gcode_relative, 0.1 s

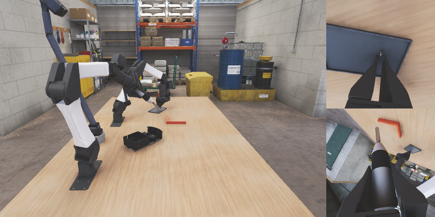R 263 15 254, 58 64 -50, -77 22 -60, 36. L 337 575 19, 4 -3 -100, 46 89 -1, 10. Camera 368 -1014 498, 0 96 -30, 100 -1 -1

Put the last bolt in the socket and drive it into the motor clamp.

T1 G91 G1 X0.0 Y0.0 Z0.0 A0.0 B0.0 C0.0 S26.0
T2 G91 G1 X-0.2 Y-0.1 Z-0.8 A-0.1 B0.1 C0.0 S10.5
